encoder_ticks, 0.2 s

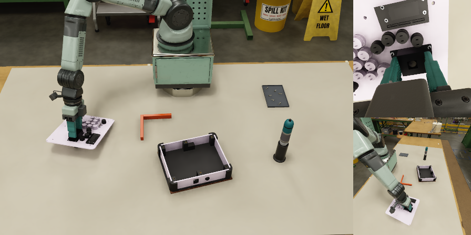R joints 70 58 26 100 -38 16 -99, 366 -428 74, 27 -6 -96, 93 -23 28, 41. Camera 1419 -57 1168, -71 2 -70, 2 100 0
2847,2704,2339,3189,1621,2233,922,41

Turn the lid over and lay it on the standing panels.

2837,2689,2339,3190,1631,2247,936,1
